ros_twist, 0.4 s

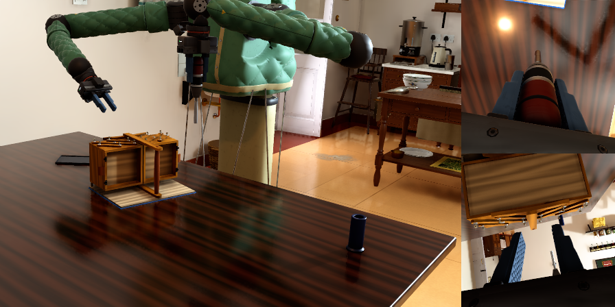R 673 -44 238, 7 82 -56, -100 9 0, 33. L 717 400 402, 0 1 -100, -94 33 0, 35. Camera 1954 1449 631, -78 -57 -27, -60 80 5

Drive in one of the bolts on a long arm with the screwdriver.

right_twist: {linear: {x: 0.001, y: 0.000, z: 0.001}, angular: {x: 0.01, y: -0.01, z: -0.02}}
right_gripper: {position: 0.033}
left_twist: {linear: {x: 0.030, y: -0.229, z: -0.022}, angular: {x: -0.01, y: 0.00, z: 0.44}}
left_gripper: {position: 0.025}
